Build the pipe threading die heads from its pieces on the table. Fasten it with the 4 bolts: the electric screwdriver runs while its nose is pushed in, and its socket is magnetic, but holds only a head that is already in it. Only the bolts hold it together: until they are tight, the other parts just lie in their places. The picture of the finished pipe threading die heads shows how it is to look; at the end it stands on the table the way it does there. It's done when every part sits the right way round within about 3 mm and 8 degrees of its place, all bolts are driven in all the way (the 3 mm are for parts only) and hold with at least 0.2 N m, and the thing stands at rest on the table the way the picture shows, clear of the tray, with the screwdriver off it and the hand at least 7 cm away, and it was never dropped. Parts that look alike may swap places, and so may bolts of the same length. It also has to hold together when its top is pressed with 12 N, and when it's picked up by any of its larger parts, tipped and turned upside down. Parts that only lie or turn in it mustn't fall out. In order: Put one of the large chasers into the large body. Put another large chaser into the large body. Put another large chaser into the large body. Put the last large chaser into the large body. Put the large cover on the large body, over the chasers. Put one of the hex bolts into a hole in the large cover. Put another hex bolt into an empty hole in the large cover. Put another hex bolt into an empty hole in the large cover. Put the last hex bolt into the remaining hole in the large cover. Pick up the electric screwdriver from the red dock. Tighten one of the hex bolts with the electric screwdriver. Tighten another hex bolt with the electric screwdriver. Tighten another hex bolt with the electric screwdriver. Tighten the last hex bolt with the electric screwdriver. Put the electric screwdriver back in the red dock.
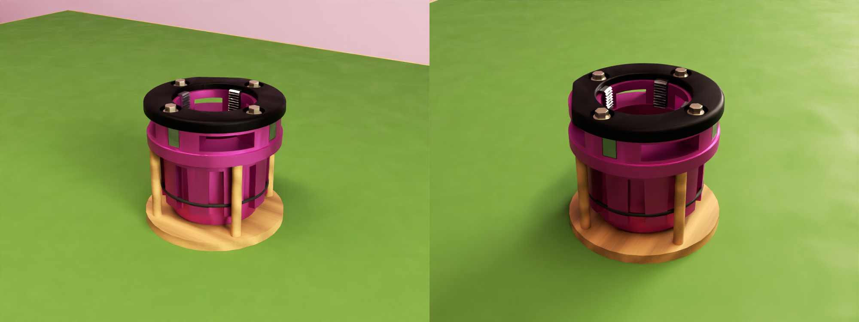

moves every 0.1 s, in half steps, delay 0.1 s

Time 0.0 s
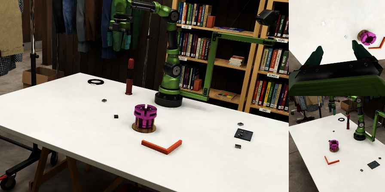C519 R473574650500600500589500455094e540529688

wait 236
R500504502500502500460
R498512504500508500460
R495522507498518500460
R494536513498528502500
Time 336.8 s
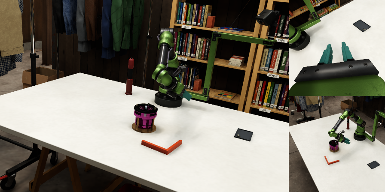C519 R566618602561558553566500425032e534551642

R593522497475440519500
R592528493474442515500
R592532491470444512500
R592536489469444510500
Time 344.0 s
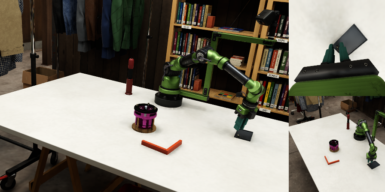C519 R630650595488597521587500549013e584569634

R497524506505500505500
R498520504504500502500
R500518502
R500516500502500500500
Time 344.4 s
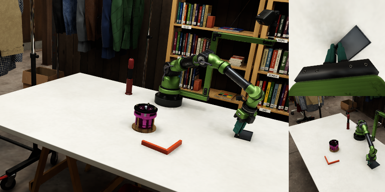C519 R630655595486596525587500550011e586574633

R502512500
hold
R500502500
R500502500500500500489
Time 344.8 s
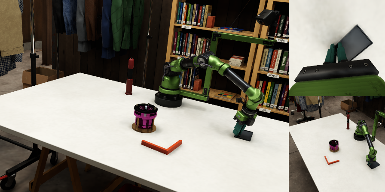C519 R630657595486596526587500550011e586575632

hold
hold
hold
hold
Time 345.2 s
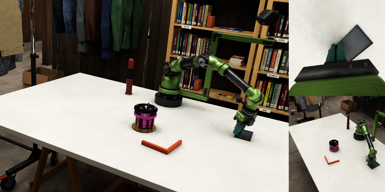C519 R630657595486596526587500550007e586575632

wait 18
R500496500
R500490500
R500484498
R496478498498502500500
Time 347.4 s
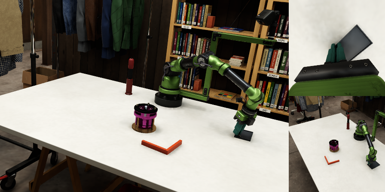C519 R630656596486596526587500550007e586575632

R488468499500508500500
R476456497500514500500
R462446495500520500500
R450440496500526500500
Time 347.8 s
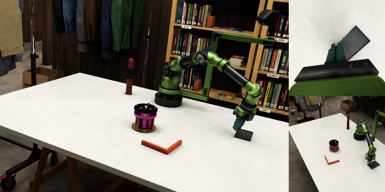C519 R626648595488596526590500543007e581567634

R438434496502532500500
R428432495502538500500
R422432496502542500500
R420434498502544502500
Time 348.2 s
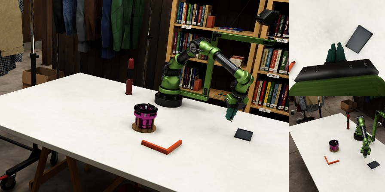C519 R612633594495596529598499518007e569555639

R416438498502546502500
R414444497502546500500
R413448499506548499500
R413454501510550497500
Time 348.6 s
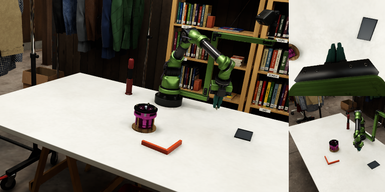C519 R596622593504595530599499488007e561547644

R413460501517550494500
R414464497523548491500
R416468496530548484500
R416476496533550478500
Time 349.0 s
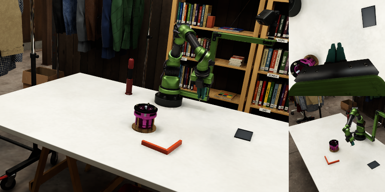C519 R577612593521591536588499452007e551544647

R416484496534550472500
R418488496532548466500
R418494494531548462500
R419500490527548459500
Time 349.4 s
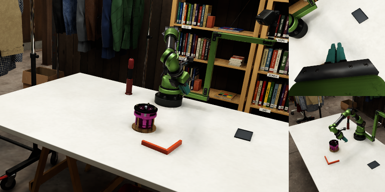C519 R558608592553573543564499423007e537550643

R417506488523548459500
R417514488520548456500
R417522486514548455500
R419528484510548455500
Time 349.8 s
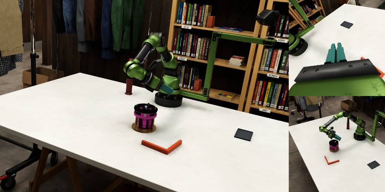C519 R540609590586543528531500405007e520559641

R420534482506548454500
R421538484501544458500e427562517
R431540487498536466500
R445538489497528473500
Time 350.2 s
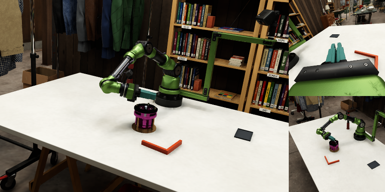C519 R520617586600507493493500400007e501575645

R461532491498520482500
R474522495498514488500
R488516499
R496512500500502498500
